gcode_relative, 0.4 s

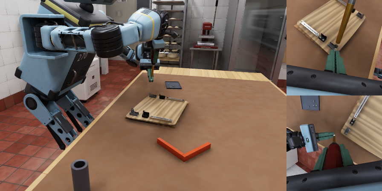R 484 -17 230, -13 40 -91, 46 -78 -41, 30. L 460 53 100, 23 -66 -71, -94 -33 0, 2. Base. Camera 662 -1072 426, -20 92 -35, 98 22 2

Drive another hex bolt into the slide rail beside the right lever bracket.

T1 G91 G1 X-0.9 Y1.2 Z-4.5 A0.0 B0.0 C0.0 S0.3
T2 G91 G1 X0.0 Y0.0 Z0.0 A0.0 B0.0 C0.0 S0.3
